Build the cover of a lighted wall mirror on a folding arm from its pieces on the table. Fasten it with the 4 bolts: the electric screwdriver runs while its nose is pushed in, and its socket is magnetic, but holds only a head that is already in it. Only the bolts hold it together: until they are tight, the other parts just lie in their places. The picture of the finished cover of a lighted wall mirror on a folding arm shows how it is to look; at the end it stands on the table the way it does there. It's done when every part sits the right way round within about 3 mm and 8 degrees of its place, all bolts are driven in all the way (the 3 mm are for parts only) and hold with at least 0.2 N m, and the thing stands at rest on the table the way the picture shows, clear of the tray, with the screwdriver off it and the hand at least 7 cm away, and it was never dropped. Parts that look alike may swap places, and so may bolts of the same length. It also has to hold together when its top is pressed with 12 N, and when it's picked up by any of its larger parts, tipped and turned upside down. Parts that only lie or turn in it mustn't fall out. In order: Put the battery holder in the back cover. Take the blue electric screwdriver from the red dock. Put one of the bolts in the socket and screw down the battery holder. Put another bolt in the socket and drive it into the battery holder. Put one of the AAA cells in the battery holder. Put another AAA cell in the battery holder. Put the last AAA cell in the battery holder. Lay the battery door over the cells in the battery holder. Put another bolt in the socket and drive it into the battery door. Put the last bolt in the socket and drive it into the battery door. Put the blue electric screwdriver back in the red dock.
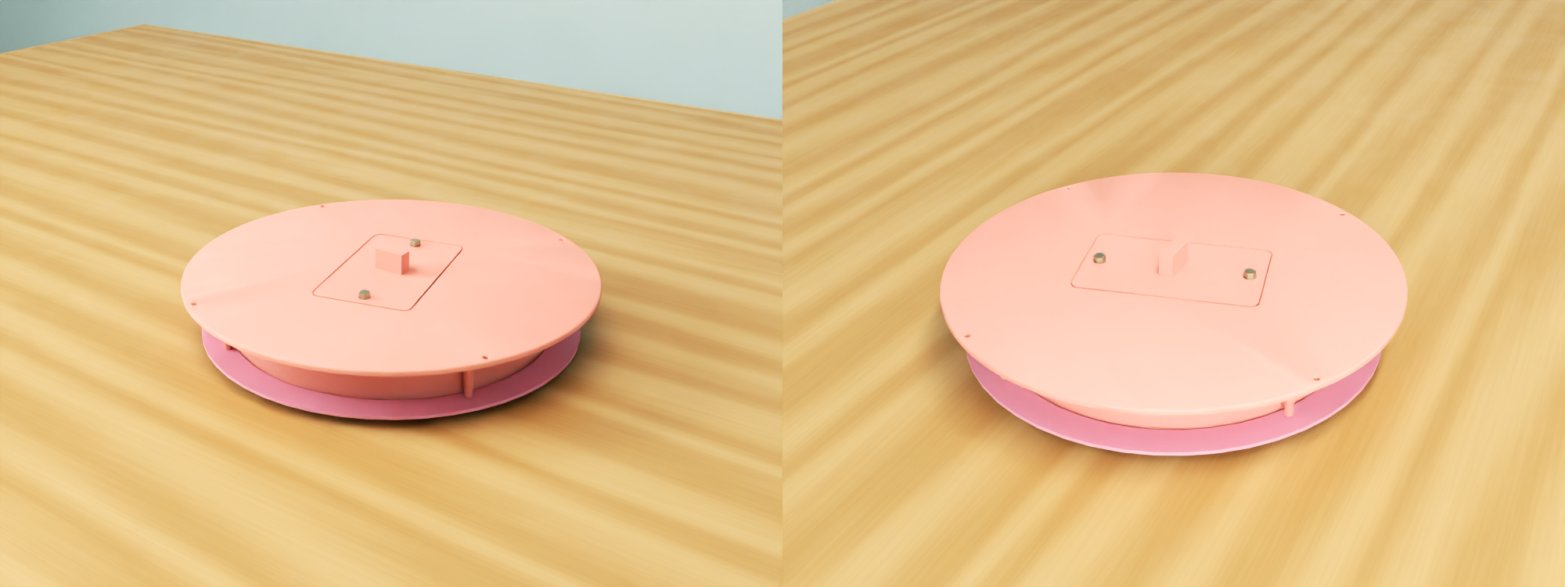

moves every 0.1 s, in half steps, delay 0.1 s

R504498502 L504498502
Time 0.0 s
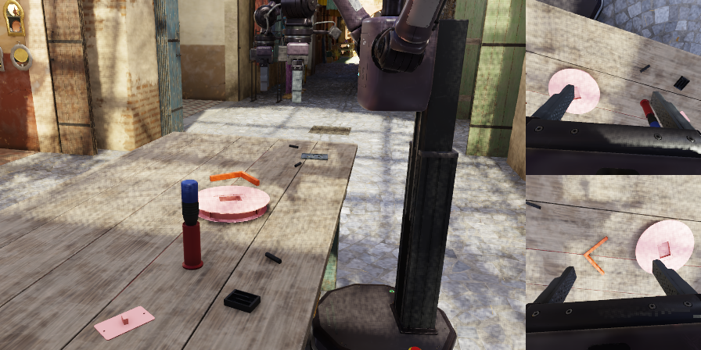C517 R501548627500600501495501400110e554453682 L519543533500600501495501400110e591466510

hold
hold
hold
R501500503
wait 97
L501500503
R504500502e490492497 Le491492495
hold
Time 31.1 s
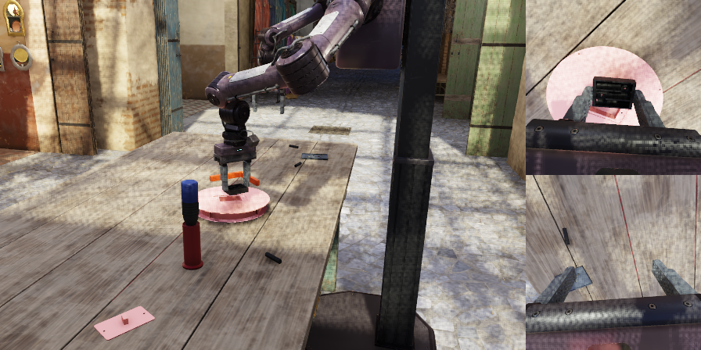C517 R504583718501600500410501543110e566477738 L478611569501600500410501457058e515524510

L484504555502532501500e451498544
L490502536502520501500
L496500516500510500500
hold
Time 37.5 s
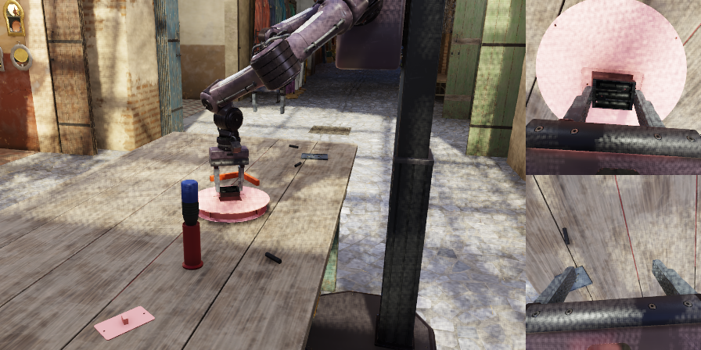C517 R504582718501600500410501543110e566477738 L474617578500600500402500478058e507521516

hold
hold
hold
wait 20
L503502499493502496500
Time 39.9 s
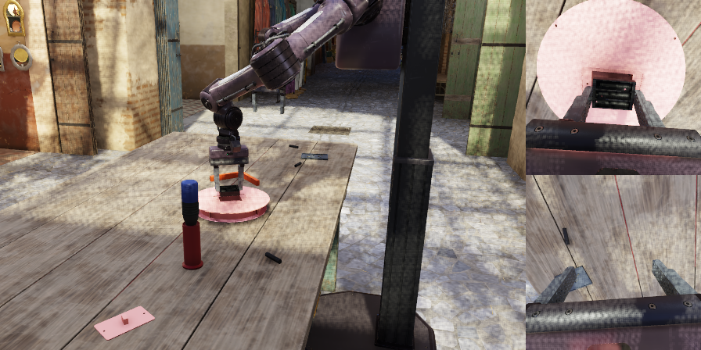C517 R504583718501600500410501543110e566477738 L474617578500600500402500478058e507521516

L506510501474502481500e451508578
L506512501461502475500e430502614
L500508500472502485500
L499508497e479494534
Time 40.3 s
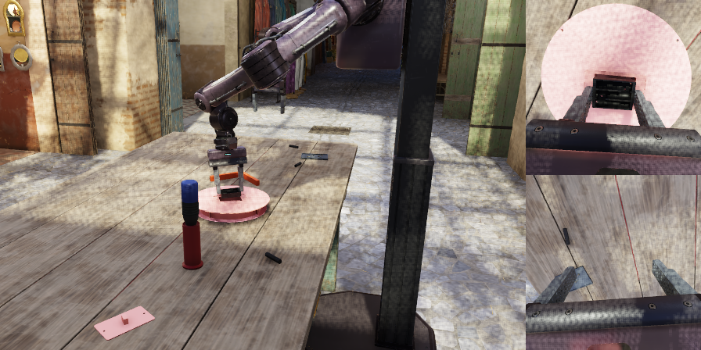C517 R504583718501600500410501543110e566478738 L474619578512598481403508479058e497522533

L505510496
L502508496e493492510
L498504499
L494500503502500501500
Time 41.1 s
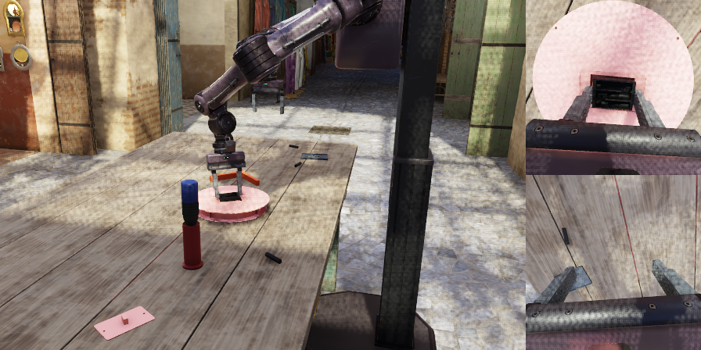C517 R504583718501600500409501543110e566477738 L474622578507598483402504479058e497519530

L504504497506500506500
L502502496
hold
hold
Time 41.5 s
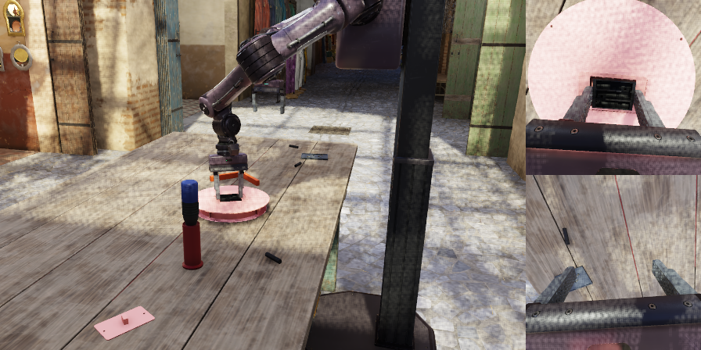C517 R504583718501600500410501543110e566477738 L474623578504599487402501479058e498519527

hold
hold
hold
L501498498500500500514
L501498498500500500506
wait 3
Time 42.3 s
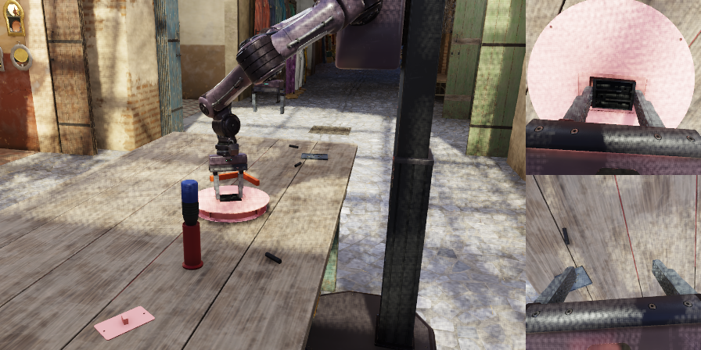C517 R504583718501600500410501543110e566477738 L474623578504599487402501479066e498519527

hold
L503494499
L503484499
L501472498
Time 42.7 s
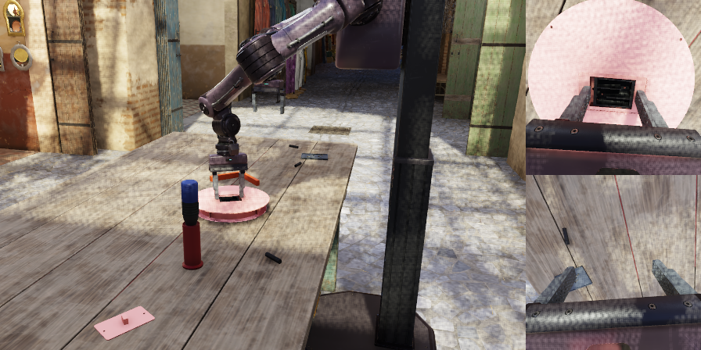C517 R504583718501600500410501543110e566477738 L474622578504599487402501479064e498519527

L499462497
L498460499
L500466500e490482502
L501476498
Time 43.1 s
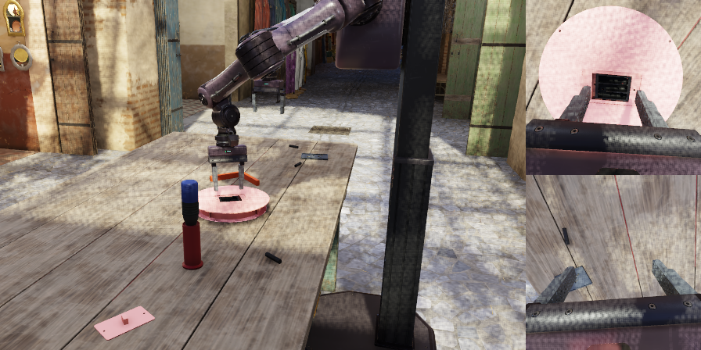C517 R504583718501600500410501543110e566477738 L473615578504599487402501479064e497515525

hold
L503498499
hold
hold
hold
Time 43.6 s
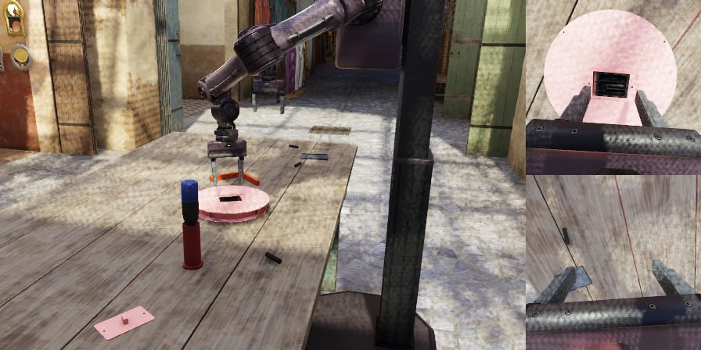C517 R504583718501600500410501543110e566477738 L473613578504599487402501479064e497514525

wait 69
L501496494500500500503
L500492484500502500500e494482494
L496484466502506501500
L491476445502508501500e510466460
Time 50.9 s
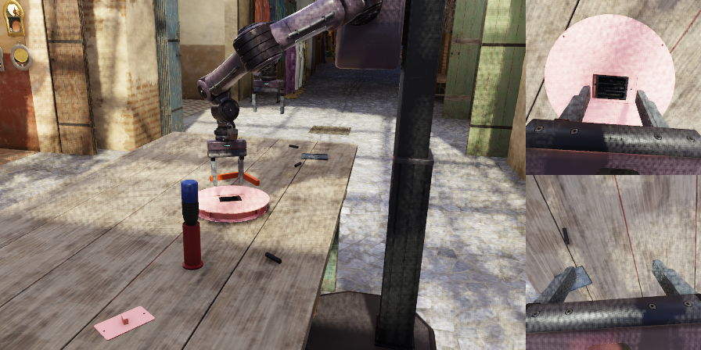C517 R504583718501600500410501543110e566477738 L473611574503599487402501481067e497511522

L490468429504510502495
L487460414504514502500
L487456405504514500500
L488454400504514500505
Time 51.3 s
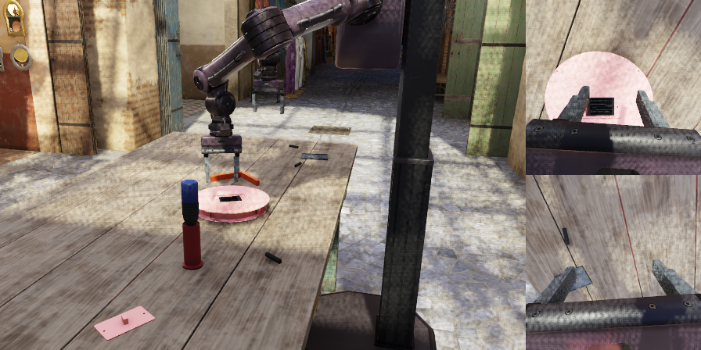C517 R504582718501600500410501543110e566477738 L469603556502599489400501491062e505502508

L489454401504516500500
L487454402504516500500
L486454404504516500500
L486454404504514500500
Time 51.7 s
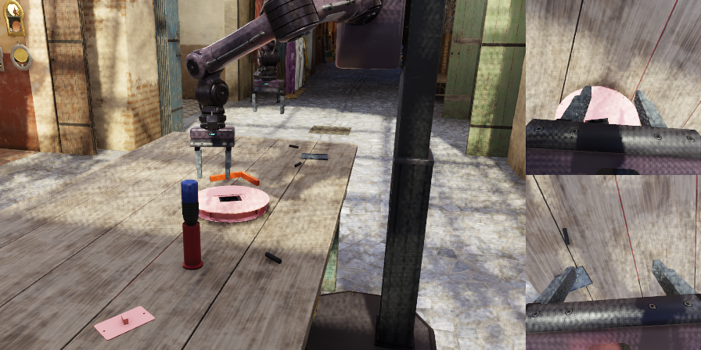C517 R504582718501600500410501543110e566477738 L466593535500600493400501503062e517493495

L488454403504514500500
L489454401502516501500
L488454400502516501500
L488454403504514500500
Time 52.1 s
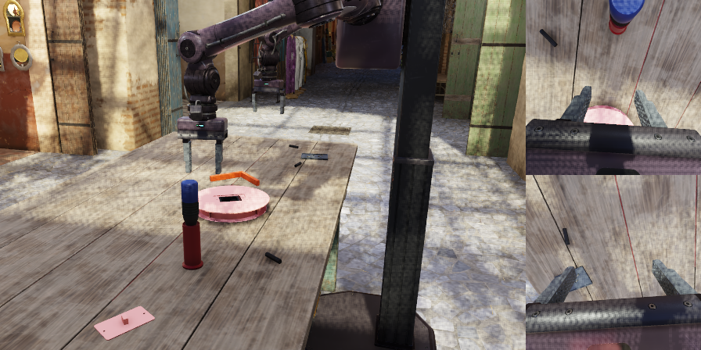C517 R504582718501600500410501543110e566477738 L462583513499600496401500515062e527488489

L487456409504514500500
L491460420503514499500
L493466437503510499500
L496476457500506500500
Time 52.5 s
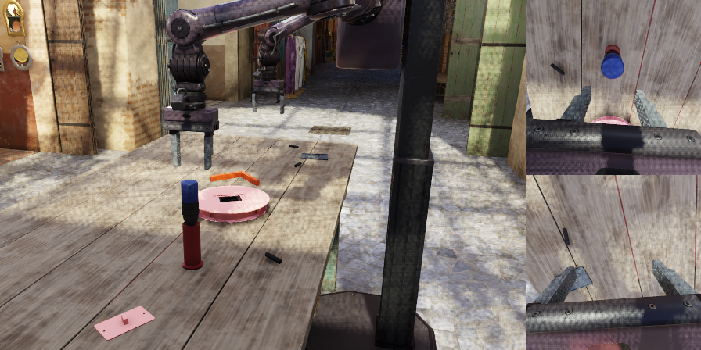C517 R504582718501600500410501543110e566477738 L460575495500600499403500524062e530485488

L498486474500504500500
hold
L502496501
hold
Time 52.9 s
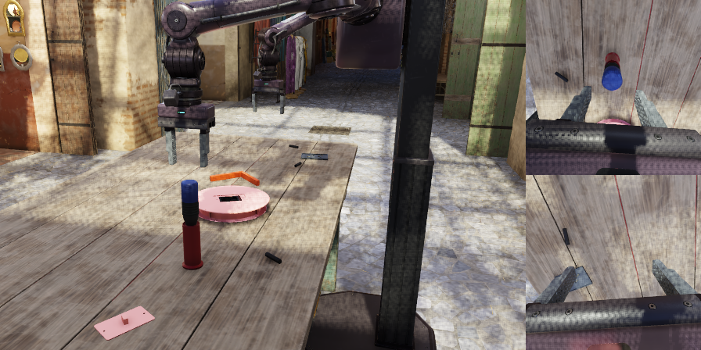C517 R504582718501600500410501543110e566477738 L459573492500600499403500526062e530485488

hold
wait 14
L504500500
L504510497
L504522497
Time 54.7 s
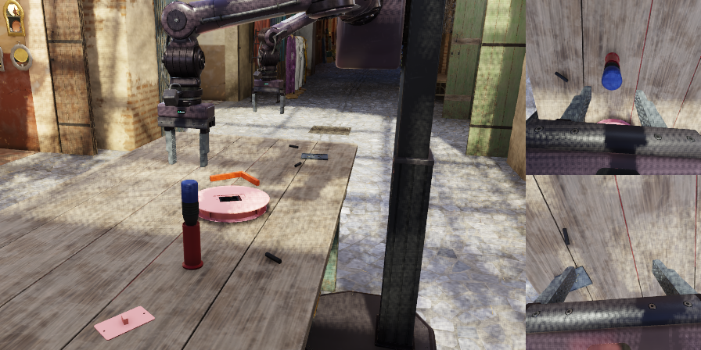C517 R504582718501600500410501543110e566477738 L459573492500600499403500526062e530485488

L504542497
L505560496500502500500
L505574496
L505578496502500501500
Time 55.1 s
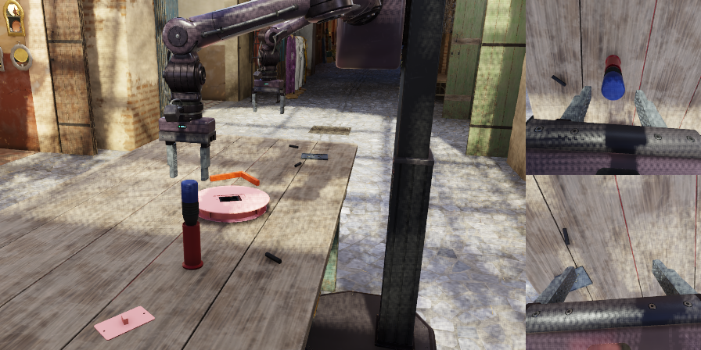C517 R504582718501600500410501543110e566477738 L459584491500600499404501527062e527488489

L504566497
L502550501
L503530504
L504514502
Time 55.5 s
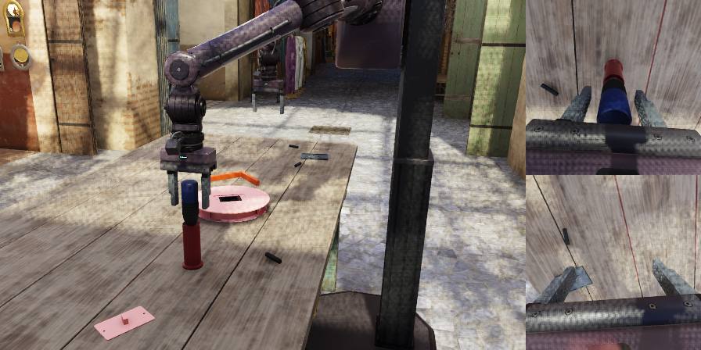C517 R504582718501600500410501543110e566477738 L459598490500600500404500526062e524492491

hold
L502500501
L502498501500500500460
L502498501500500500460
L502498501500500500460
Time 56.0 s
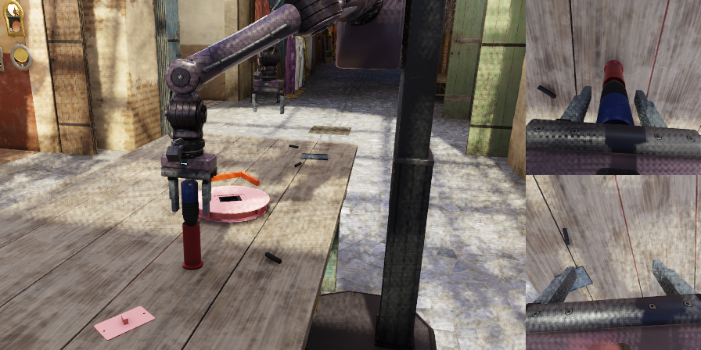C517 R504582718501600500410501543110e566477738 L459600490500600500404500526062e524492491

hold
hold
L502496501500500500460
L502496501500500500461
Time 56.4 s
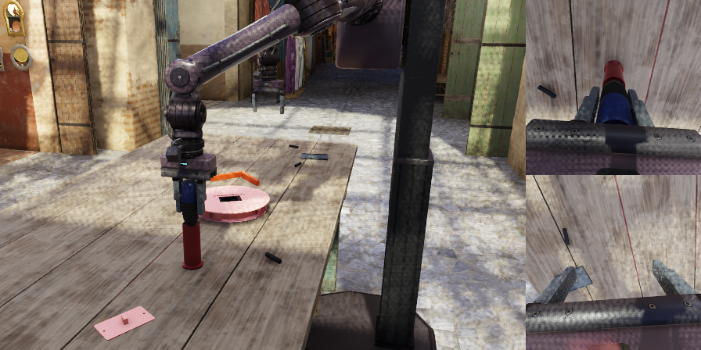C517 R504582718501600500410501543110e566477738 L459600490500600500404500526037e524492491

hold
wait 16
L504494502
L504490502
L504478502
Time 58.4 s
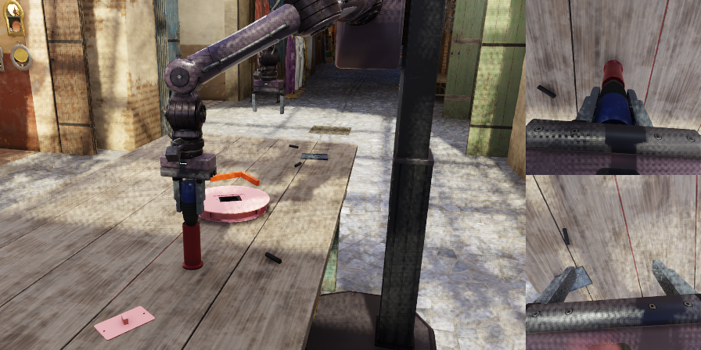C517 R504582718501600500410501543110e566477738 L459599490500600500404500526037e524492491

L504464502
L503448504
L502436501
L501426503
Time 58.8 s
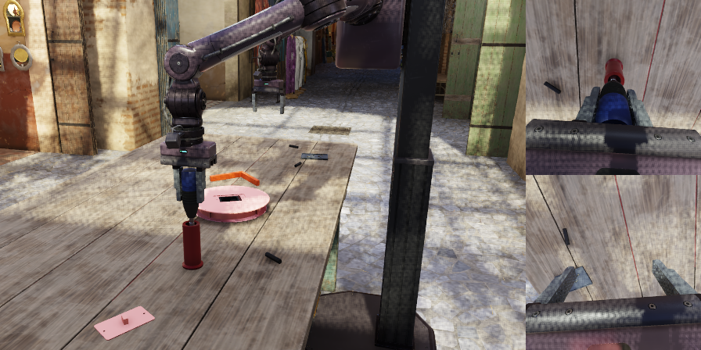C517 R504582718501600500410501543110e566477738 L459589490500600500404500526037e527489489

L502420501
L502422501
L504428502
L504446502
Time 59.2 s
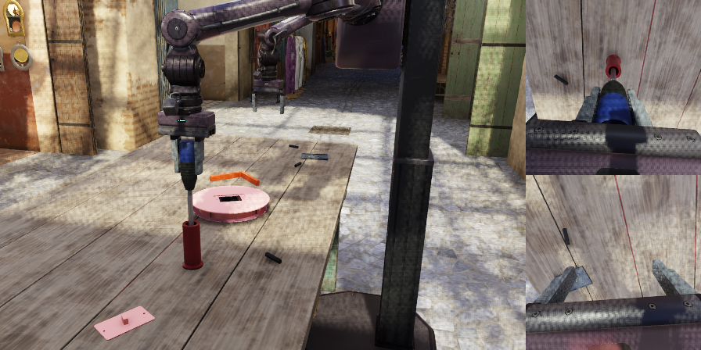C517 R504582718501600500410501543110e566477738 L459573490500600500404500526037e531485487

L503462504
L503480504
L501490503
hold
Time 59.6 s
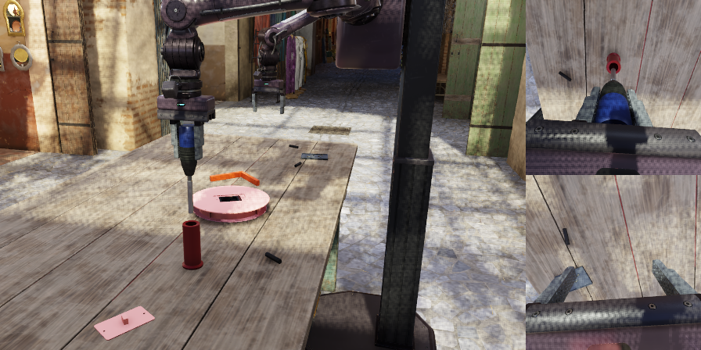C517 R504582718501600500410501543110e566477738 L459569490500600500404500526037e531485487

hold
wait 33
R504500502
R510502503500508500500
R518506505500516500500e512514504
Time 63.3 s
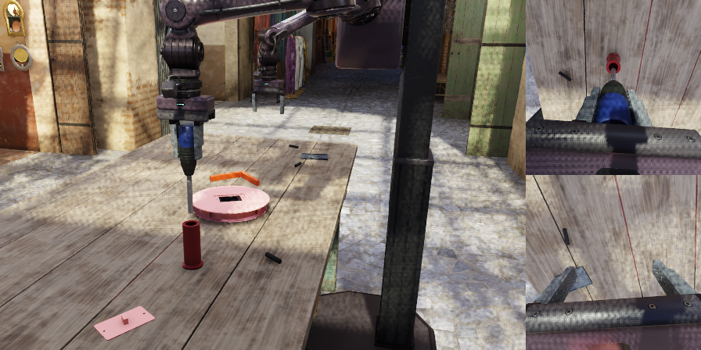C517 R504583718501600500411501545110e567477738 L459569490500600500404500526037e531485487

R528512508500528500500 Le496502503
R540520510500540500500e529522509
R549524510499550502500
R557528512499558502500
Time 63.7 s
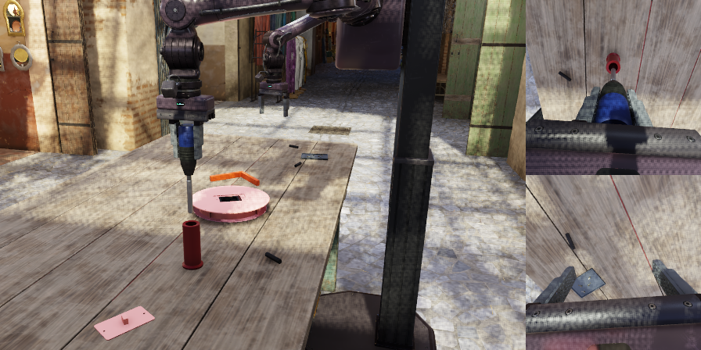C517 R512587720501600500427501568110e574482740 L459569490501600500404500526037e531486487

R554528513500560500500 L504494502499500502500
R554532513500560500500
R554530513500560500500
R554528513500560500500
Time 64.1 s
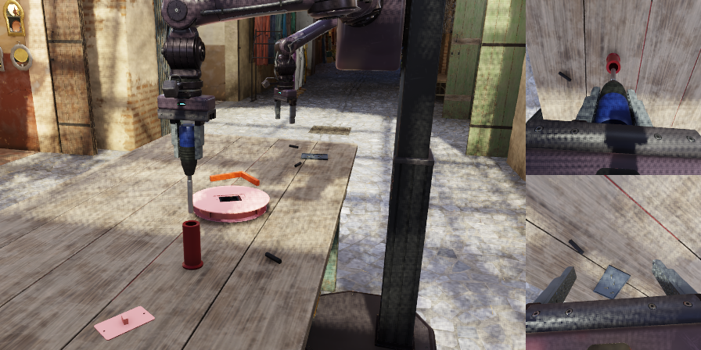C517 R524593722501600500465501594110e585485741 L459568490500600500404500526037e532485487

R555528511500560500500
R556530510500560500500
R555530511500560500500
R555530511499560502500 L502496501
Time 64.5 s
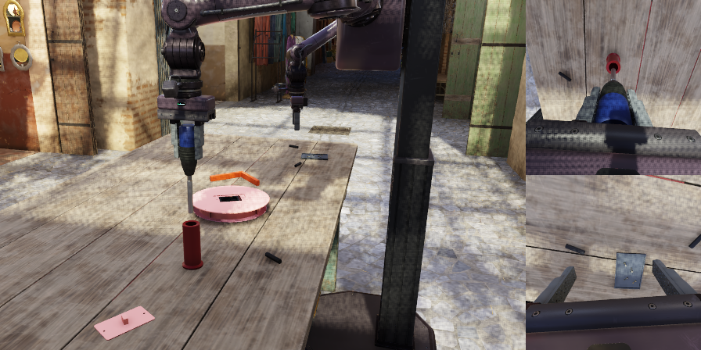C517 R535600724501600499511501599110e594487741 L459568490500600500404500526037e532486487

R555532511499560502500
R557532512500560500500e527496496
R555530511500560500500
R553530510500558500500
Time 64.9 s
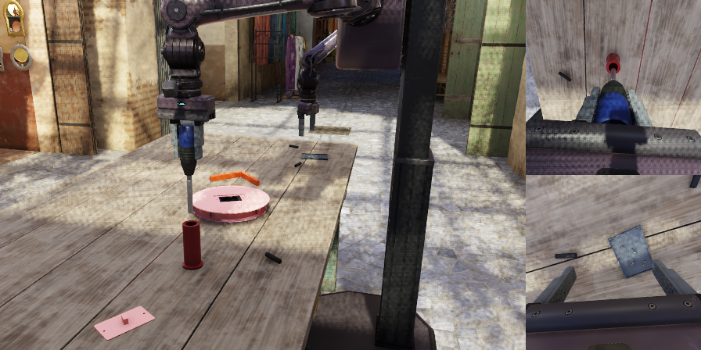C517 R547607727500600499555501584110e602487740 L459568490500600500404500526037e531485487

R547526509500552500500
R541518508502544501500
R531514505502532501500
R520508504500520500500
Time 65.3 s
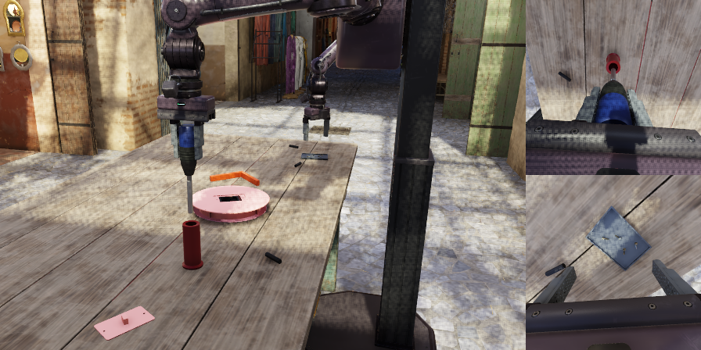C517 R556612728500600500579500561110e606487739 L459568490500600500404500526037e531485487

R510504503500510500500
hold
hold
hold
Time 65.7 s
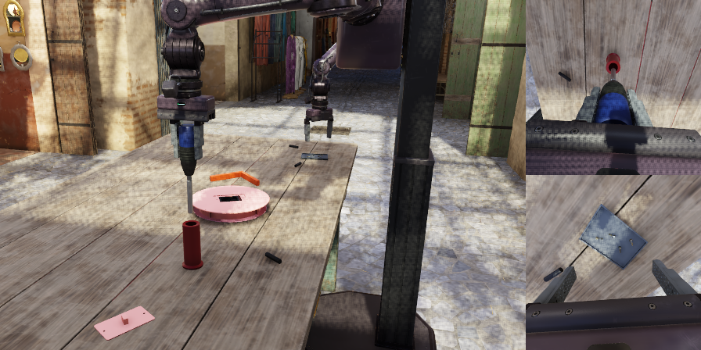C517 R557612728500600500582500557110e607487739 L459569490500600500404500526037e531485487

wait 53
R504500502500500500460
R506506501500500500460
R508516502500500500460
R511532501500498500460
